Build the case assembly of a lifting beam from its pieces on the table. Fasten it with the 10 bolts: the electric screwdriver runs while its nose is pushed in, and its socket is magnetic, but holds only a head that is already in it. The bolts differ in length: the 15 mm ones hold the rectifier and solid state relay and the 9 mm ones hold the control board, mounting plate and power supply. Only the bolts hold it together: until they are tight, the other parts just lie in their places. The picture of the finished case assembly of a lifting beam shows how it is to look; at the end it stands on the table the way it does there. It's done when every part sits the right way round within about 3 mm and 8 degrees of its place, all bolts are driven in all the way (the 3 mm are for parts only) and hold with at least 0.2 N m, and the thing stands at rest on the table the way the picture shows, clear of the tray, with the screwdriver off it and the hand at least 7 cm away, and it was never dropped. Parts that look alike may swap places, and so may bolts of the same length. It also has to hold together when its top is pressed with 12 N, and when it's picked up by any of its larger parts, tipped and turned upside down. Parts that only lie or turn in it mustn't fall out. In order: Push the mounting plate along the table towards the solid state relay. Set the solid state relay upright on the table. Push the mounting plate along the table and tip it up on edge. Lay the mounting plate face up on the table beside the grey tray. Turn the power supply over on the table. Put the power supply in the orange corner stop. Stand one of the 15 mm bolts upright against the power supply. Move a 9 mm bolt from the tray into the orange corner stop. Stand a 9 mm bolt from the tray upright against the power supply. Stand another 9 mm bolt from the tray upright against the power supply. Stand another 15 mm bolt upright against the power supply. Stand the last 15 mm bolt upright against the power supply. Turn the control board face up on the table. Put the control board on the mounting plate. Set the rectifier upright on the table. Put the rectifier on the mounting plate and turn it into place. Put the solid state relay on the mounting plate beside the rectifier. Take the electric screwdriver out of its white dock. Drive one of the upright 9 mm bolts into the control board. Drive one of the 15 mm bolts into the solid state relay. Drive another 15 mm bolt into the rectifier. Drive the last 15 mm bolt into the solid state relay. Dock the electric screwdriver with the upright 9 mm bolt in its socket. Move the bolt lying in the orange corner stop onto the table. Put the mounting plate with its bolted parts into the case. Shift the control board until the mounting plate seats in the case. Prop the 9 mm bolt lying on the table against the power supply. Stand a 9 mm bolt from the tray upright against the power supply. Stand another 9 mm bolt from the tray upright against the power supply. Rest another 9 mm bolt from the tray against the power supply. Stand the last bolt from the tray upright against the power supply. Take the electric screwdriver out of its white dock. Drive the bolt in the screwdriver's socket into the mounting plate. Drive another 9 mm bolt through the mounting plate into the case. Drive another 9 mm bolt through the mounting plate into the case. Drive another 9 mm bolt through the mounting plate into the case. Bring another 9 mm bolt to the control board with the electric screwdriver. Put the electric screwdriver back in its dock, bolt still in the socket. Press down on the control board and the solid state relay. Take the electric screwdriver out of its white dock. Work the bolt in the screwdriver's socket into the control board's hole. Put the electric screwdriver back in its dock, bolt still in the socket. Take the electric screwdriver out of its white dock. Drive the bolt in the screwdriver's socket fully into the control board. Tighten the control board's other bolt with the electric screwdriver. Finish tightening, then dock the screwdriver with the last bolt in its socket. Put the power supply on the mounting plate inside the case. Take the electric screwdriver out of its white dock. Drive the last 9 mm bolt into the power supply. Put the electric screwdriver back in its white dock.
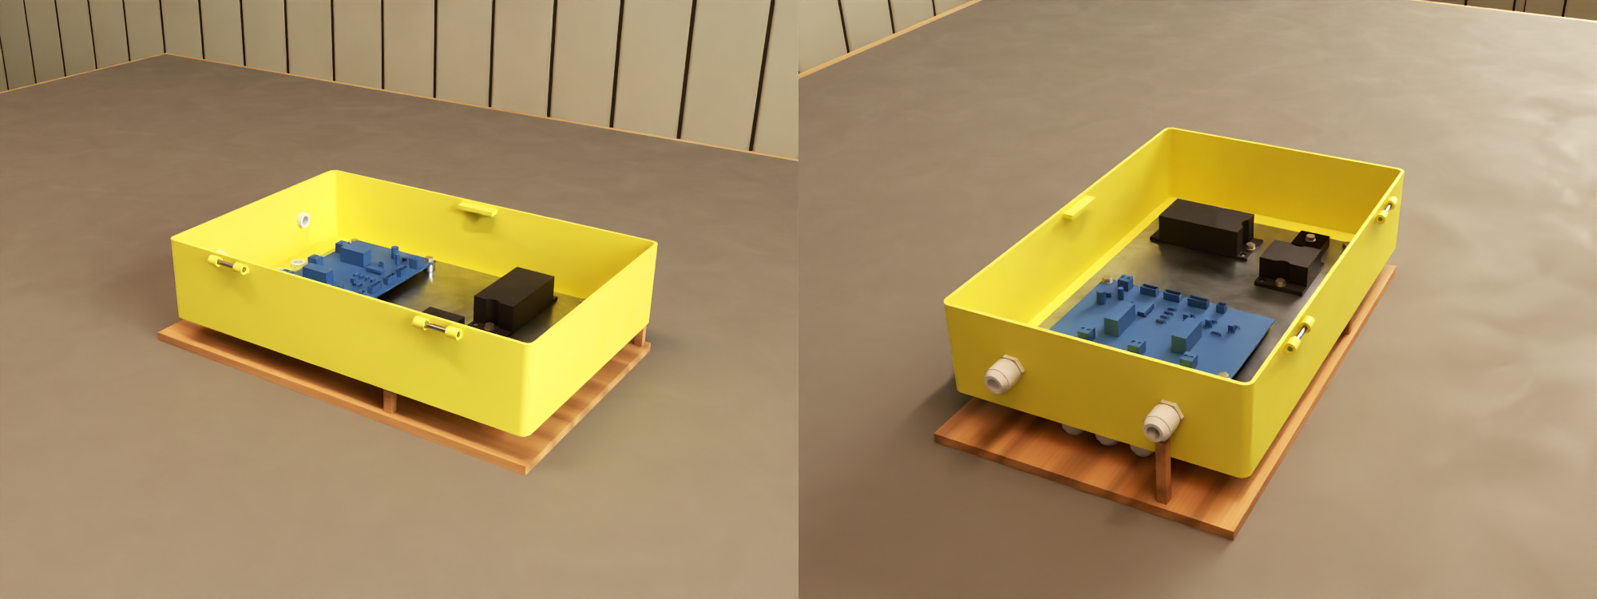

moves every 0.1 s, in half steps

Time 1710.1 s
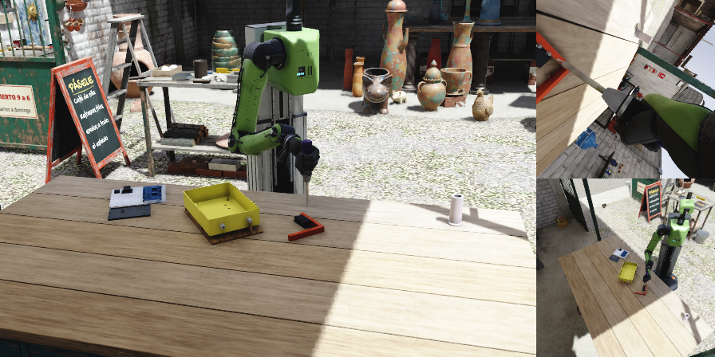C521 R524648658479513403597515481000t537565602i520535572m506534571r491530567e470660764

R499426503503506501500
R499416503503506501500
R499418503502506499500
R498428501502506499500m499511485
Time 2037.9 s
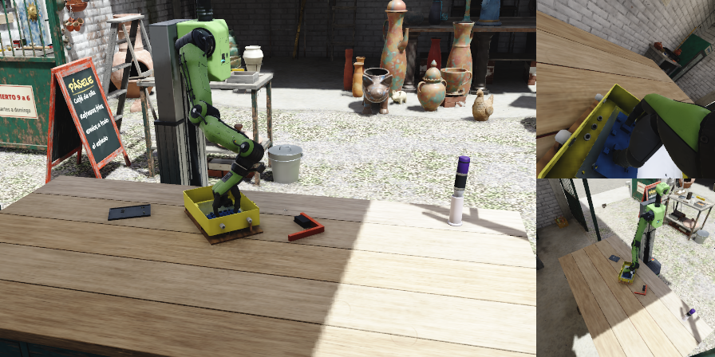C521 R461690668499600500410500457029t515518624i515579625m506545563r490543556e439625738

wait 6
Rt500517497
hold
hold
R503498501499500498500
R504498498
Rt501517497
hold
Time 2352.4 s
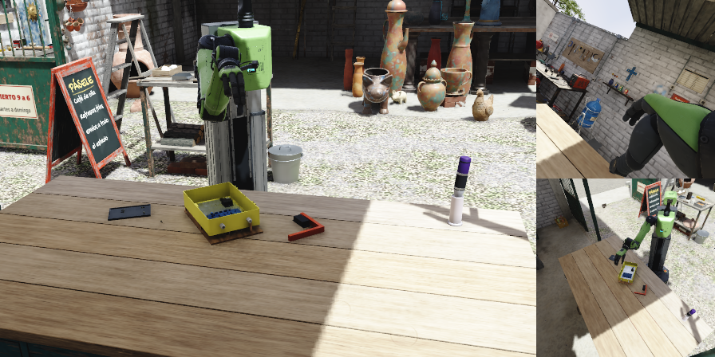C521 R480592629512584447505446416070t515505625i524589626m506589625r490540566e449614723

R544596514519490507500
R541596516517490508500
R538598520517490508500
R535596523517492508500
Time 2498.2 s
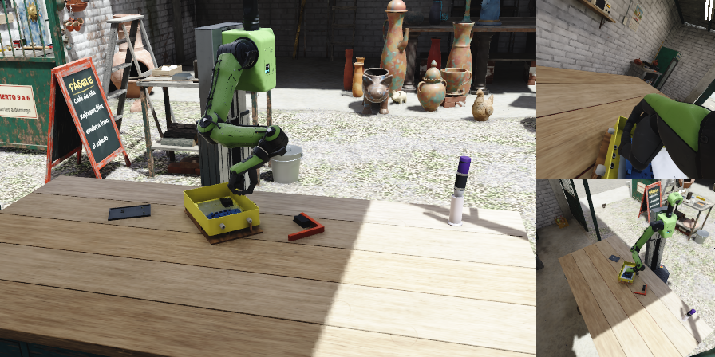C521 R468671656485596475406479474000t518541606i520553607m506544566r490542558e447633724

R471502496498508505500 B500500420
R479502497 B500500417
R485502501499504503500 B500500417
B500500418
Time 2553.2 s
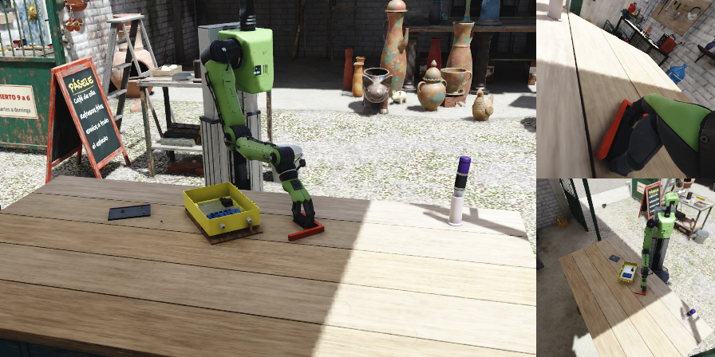C521 R523700673499600498549499413067t515506624i524587626m507587626r490540566e467652753

R500494500
R500490500
R500486500
R501480502
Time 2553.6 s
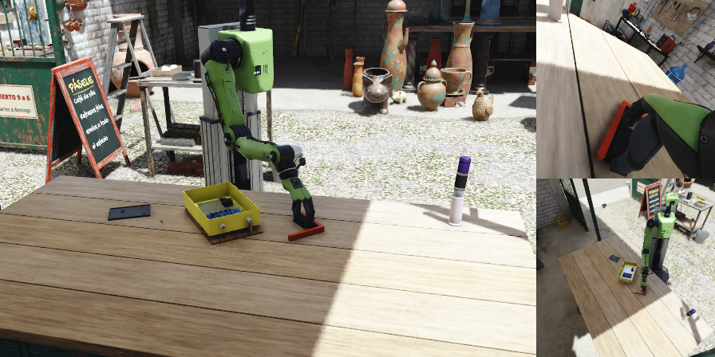C521 R523698673499600498549499413067t515506624i524587626m507587626r490540566e467652753

R501476502
R500474500
R499474498
R499480498
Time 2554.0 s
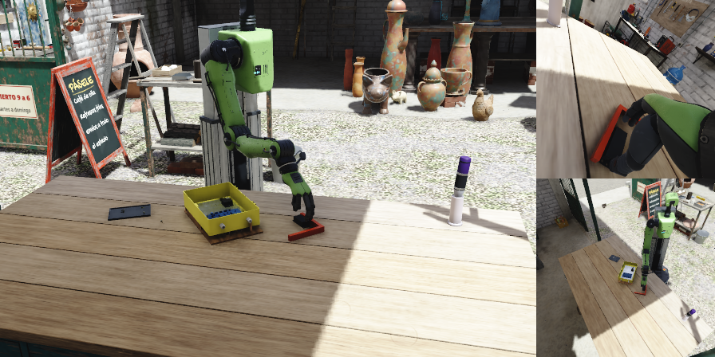C521 R523693673498600497548498413067t515506624i524587626m507587626r490540566e467651753

R500492500
hold
hold
hold
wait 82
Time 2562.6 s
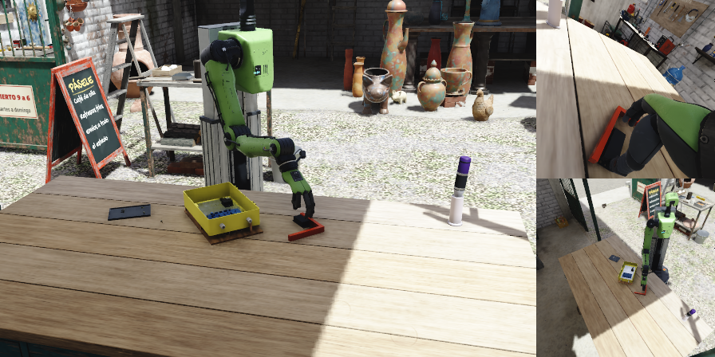C521 R523692673498600497548498413067t515506624i524587626m507587626r490540566e467651752

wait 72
Ri500501500m500499499
Rt500496501i498506501m499486495
Rt500490500i495512500m498466479
Rt500485499i494515498m499462462
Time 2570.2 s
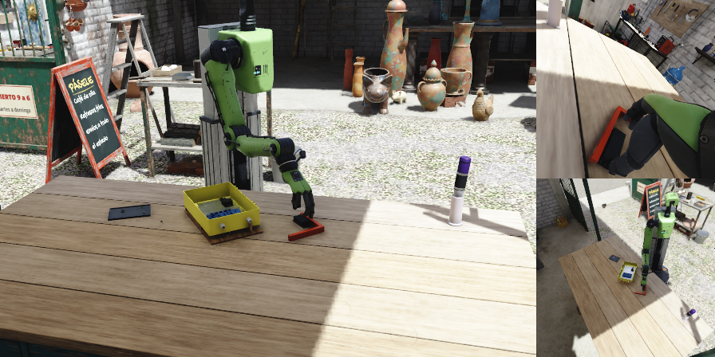C521 R523692673498600497548498413066t515501625i522594626m505570619r490540566e467651752

Rt500487498i493511497m501473460
hold
hold
Rt500498500i500501500m500499494
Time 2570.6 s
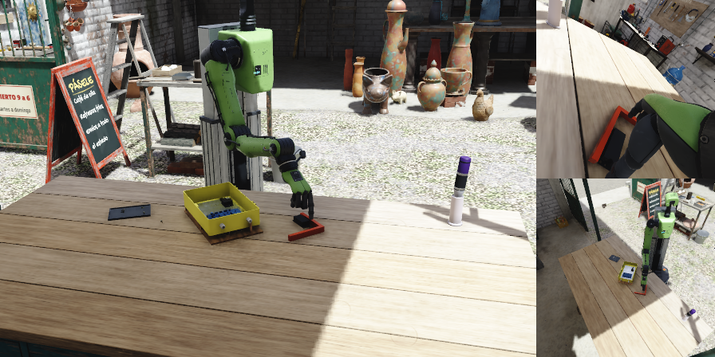C521 R523692673498600497548498413070t515489623i515605623m506543579r490540566e467651752

Rm500500495
hold
hold
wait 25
R500492500500500500500
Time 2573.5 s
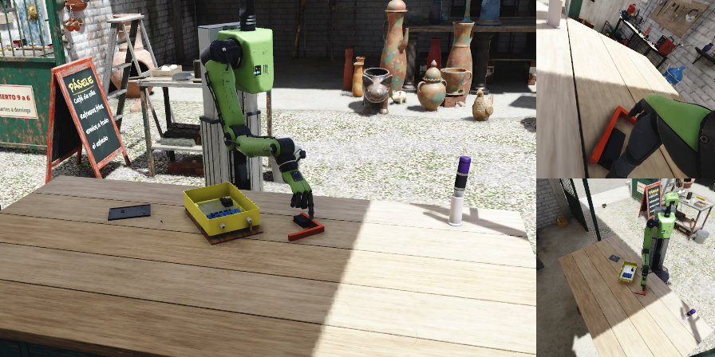C521 R523692673498600497548498413072t515487623i515606624m506543574r490540566e467651752

R500484500
R500476500
R502468499
R502456499
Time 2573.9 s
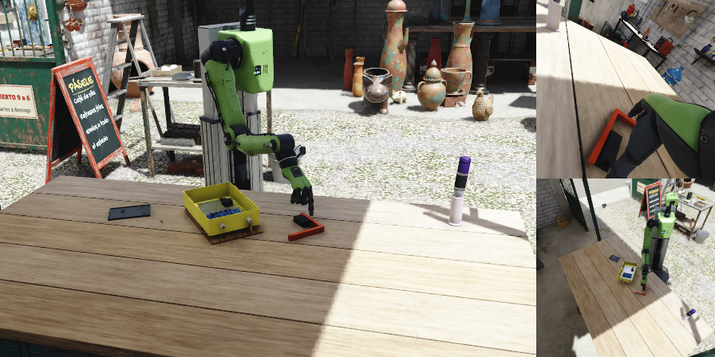C521 R523688673498600497548498412072t515487623i515606624m506543574r490540566e468651752

R500446500t500505502i500492502
R501442502501500502500t500514502i500483500
R501444502t500513501i500484497
R500450500t500510499i500488491
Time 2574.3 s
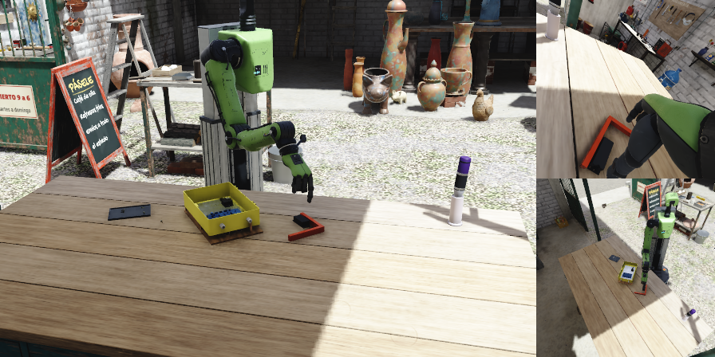C521 R524676673498600497548499412052t515499625i515589624m506543574r490540566e469649750

R500460500500500500500t500508494i501488484
R500474500t500510488i501489487
R500492500500500500500t501511484i501490492
Rt501510487i501491498
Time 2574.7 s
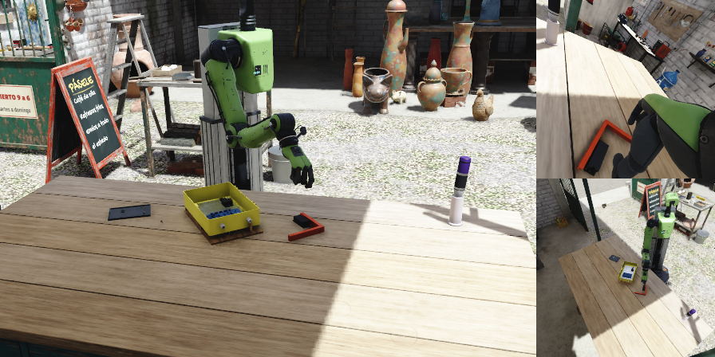C521 R524671673497600497548499412032t516512613i517575608m506543574r490540566e470648748

Rt501512493i501488500
Rt500510497i501488500
Rt501511499i501495500 B500500499
R495500498i501496500 B500500491
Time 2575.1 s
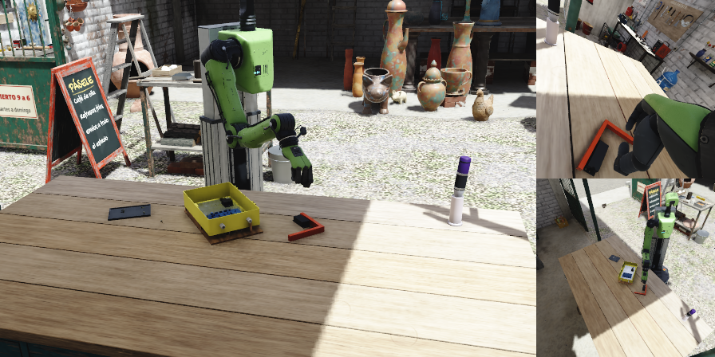C521 R523671673497600497548499412012t517525606i518562608m506543574r490540566e470648748

R475500494498506501500t501505500i500498500 B500500474
R447500487497512504500t500503500i500498499 B500500455
R426502484497518504500t500504498i501491496m500501498r500500499 B500500441
R428500488497518504500t501512494i503485491m500500497r500500497 B500500437
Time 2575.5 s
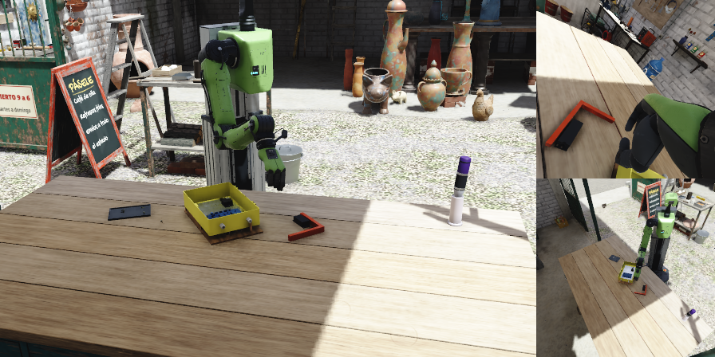C521 R496671666495600496531498405004t517532606i518559607m506543573r490540566e454649749

R452502496499512503500t502516491i504483489m500500497 B500500439
R487498500t500497503i499507504m500500502r500500501 B500500450
R521500501500494500500t499496503m500500502 B500500466
R553498499501486497500i498509505m500500502
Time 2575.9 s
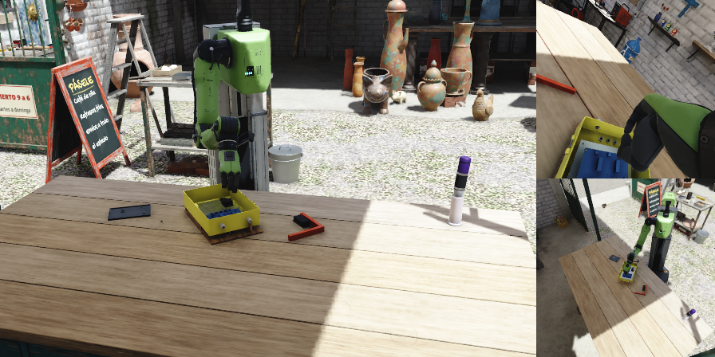C521 R467671665494600497513498401000t518536605i519556606m506543573r490540565e439649752

R572498497503482496500t500498501m500500501r500500501
R572498497503484496500
R548500499501490497500
R522498500499494498500
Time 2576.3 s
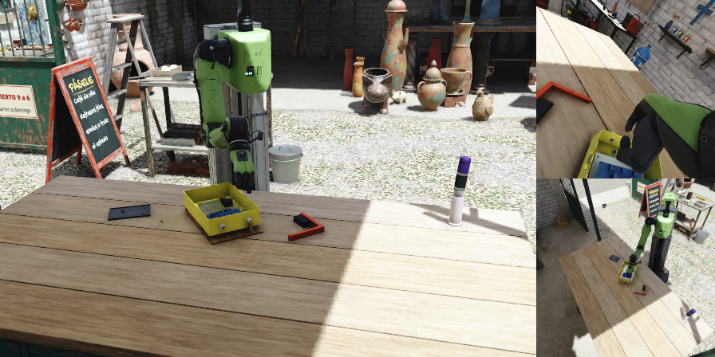C521 R479671664496600498523499403003t518534606i518560608m506543574r490540566e447648751

hold
R503500501
hold
hold
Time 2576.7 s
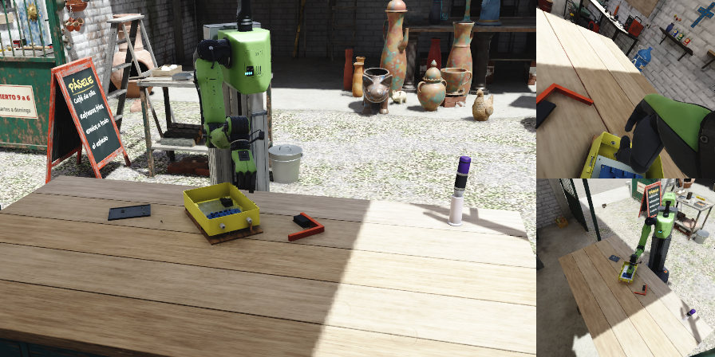C521 R480671664496600497524498403003t518534606i518560608m506543574r490540566e448648751

hold
hold
hold
hold
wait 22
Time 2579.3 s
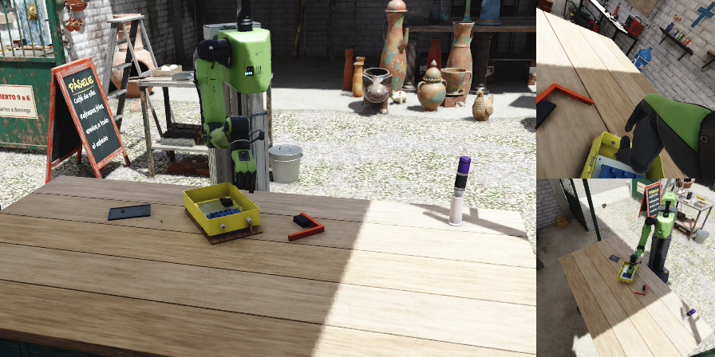C521 R480671664496600497524498403003t518534606i518560608m506543574r490540566e448648751

R508486498499500498500
R518466496
R530442493499498494500
R536424492499498494500
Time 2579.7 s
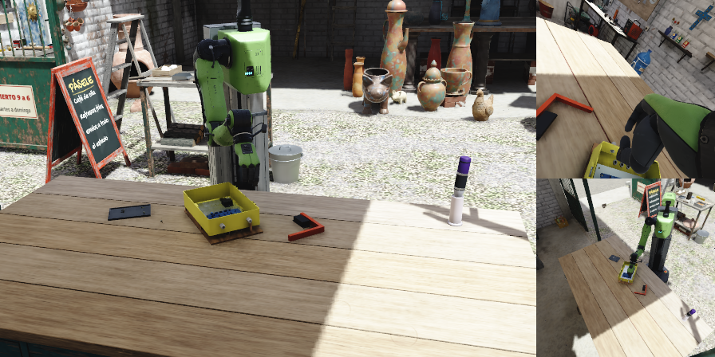C521 R485662663499600497525497403003t518534606i518560608m506543574r490540566e450646749

R540412492498498492500
R540406492498498490500
R539400493496500491500
R536398492496500491500
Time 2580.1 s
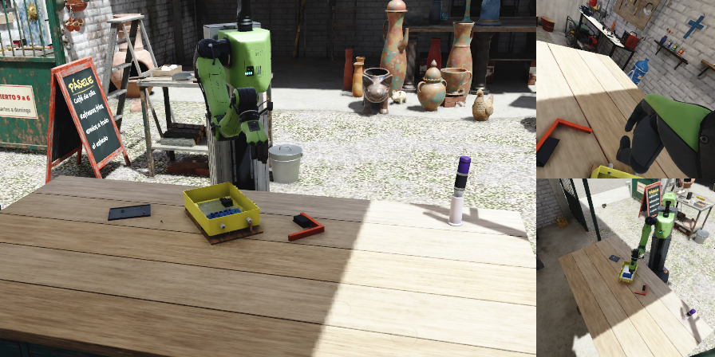C521 R493643662506600495525493403003t518534606i518560608m506543574r490540566e457639743

R531396490495502489500
R525396488492504488500
R511398481490508487500
R496404469489514485500
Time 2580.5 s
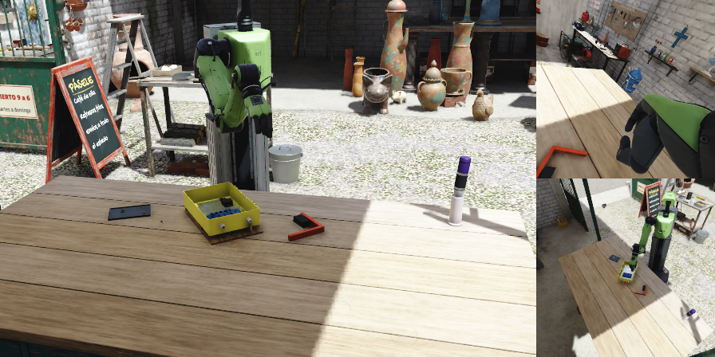C521 R497621658514598488520486403003t518534606i518560608m506543574r490540566e462629736

R474424450486520484500
R452454436486526484500
R434490431486530484500
R425518434487530486500
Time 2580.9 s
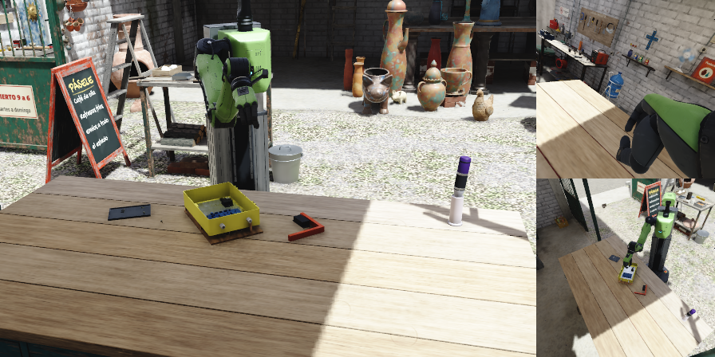C521 R487614645521595476500476403003t518534606i518560608m506543574r490540566e456623730

R419538441490528489500
R415548452491528491500
R415554461492526493500
R414560468492524493500
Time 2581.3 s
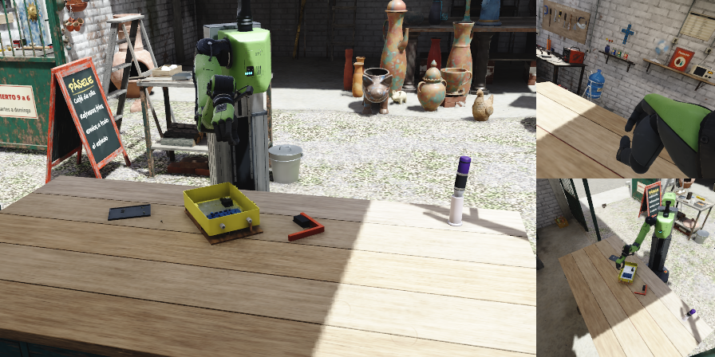C521 R471624634522592467480471406003t518534606i518560608m506543574r490540566e445627731

R415562474495522494500
R414566483496520495500
R416568491496520497500
R415568498498518496500
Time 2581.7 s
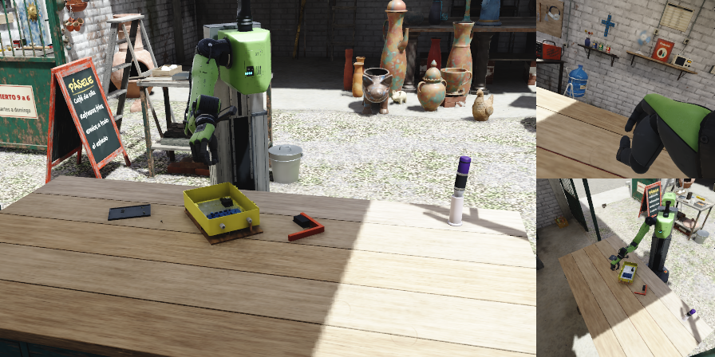C521 R453637631520590462466470411003t518534606i518560608m506543574r490540566e433632735

R416568504498518496500
R417570511499518498500
R418572519501518497500
R423570525503518496500
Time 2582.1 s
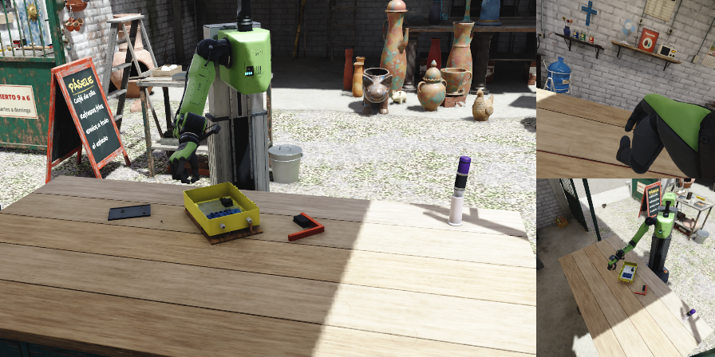C521 R436652633517590459454471416003t518534606i518560608m506543574r490540566e421637741

R427570532504516498500
R428570539505516497500
R431570546507518497500
R436570552510518498500
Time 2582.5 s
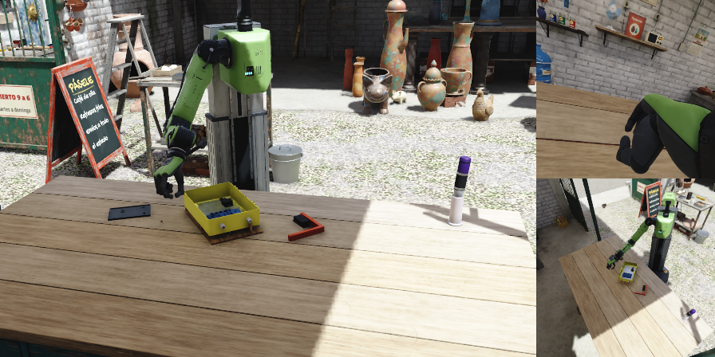C521 R422667641514591461443476421003t518534606i518560608m506543574r490540566e411641750

R442570560510518498500
R448566564512518497500
R454566571514518498500
R461562576514520498500
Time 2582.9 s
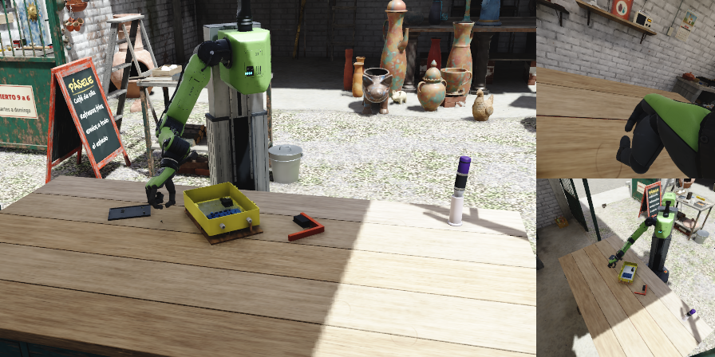C521 R412679653512594467434482427003t518534606i518560608m506543574r490540566e402644759

R468560582516520497500
R474554585517522499500
R480548585517522499500
R485542580517520499500
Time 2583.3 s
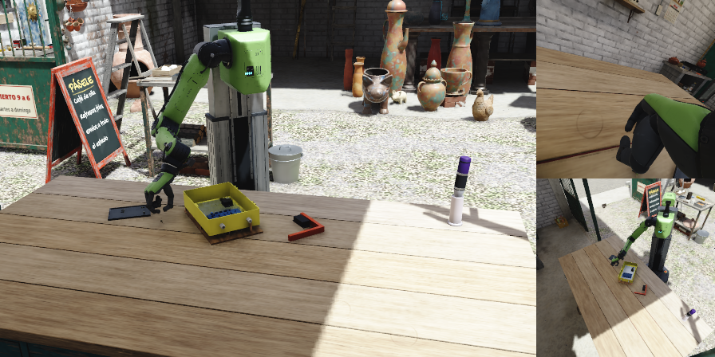C521 R405692673509597477422492437003t518534606i518560608m506543574r490540566e396646769

R490534569515518499500
R494526558513516500500
R497518546511512499500
R499512536507508501500
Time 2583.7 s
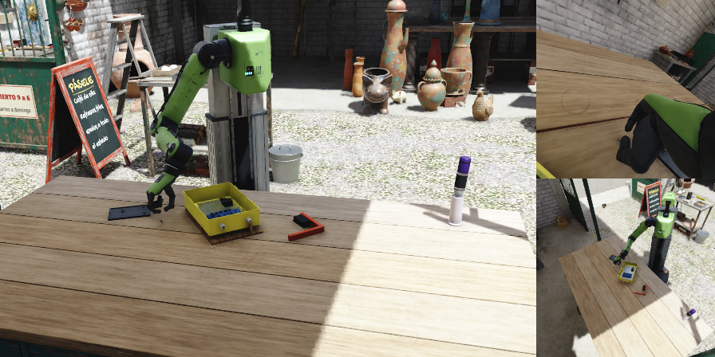C521 R403697684507599484416497445003t518534606i518560608m506543574r490540566e393647775

R500510524504506500500
R500510513504504500500
R501510506
hold
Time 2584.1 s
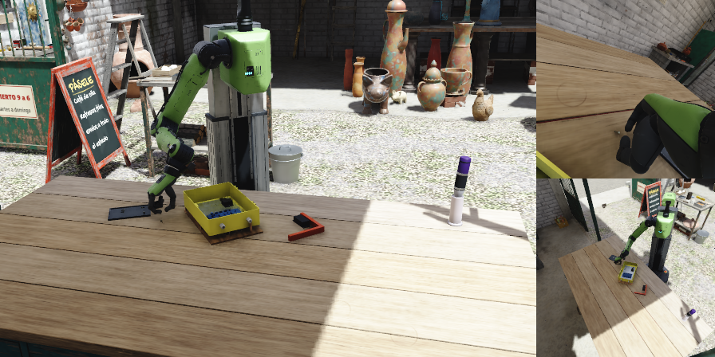C521 R403699687507599486415498447003t518534606i518560608m506543574r490540566e393647777

R501502502500500500500
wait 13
R499500498
R498500492
R497508488
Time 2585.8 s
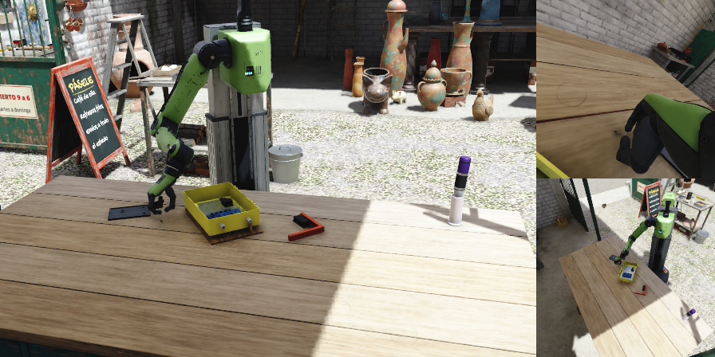C521 R403699687507599486415498447003t518534606i518560608m506543574r490540566e393648776

R497526488501498497500
R498534490501496497500
R498524490
R497512488
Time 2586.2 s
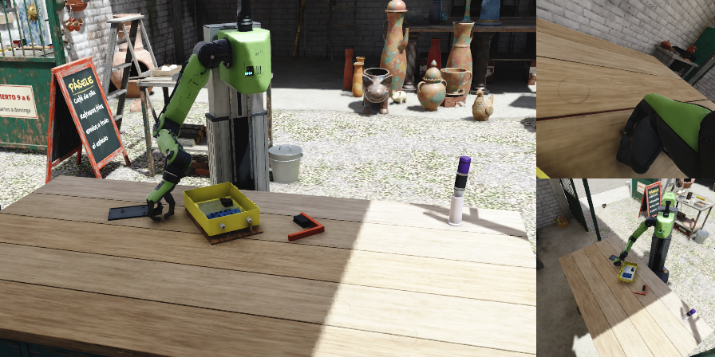C521 R403704684508599487416500446003t518534606i518560608m506543574r490540566e396649775

R497506488
R498508490500500500500
R499508494
R499508498500500500500
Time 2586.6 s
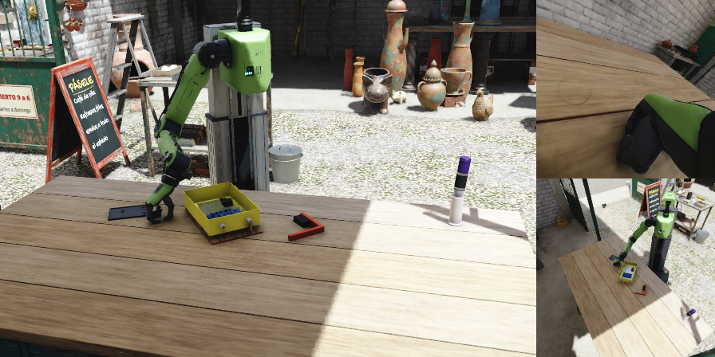C521 R402706682509599487416501445003t518534606i518560608m506543574r490540566e397649774

R500506500500500500500
R501508502
Ri500501501
hold
Rt500500501
Rt499500501
hold
